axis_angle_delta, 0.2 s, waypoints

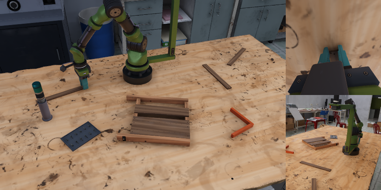R 14 -306 14, -1 1 -100, 97 23 0, 27. Camera 1163 -335 857, -74 23 -64, 30 95 0

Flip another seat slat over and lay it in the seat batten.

position: 0.0 0.0 0.1; gripper: 2.6
